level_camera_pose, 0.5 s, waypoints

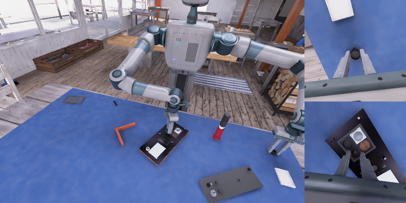R 138 691 619, 0 100 0, 6 0 -100, 30. L 741 706 489, 0 100 0, -92 0 38, 30. Base. Camera 726, 3 61 79, 100 -4 0
R534673405500600500506500400030 L685676372500600500408500538030 B500500500

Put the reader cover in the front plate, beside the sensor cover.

R534673405500600500506500400045 L685675372500600500408500539000
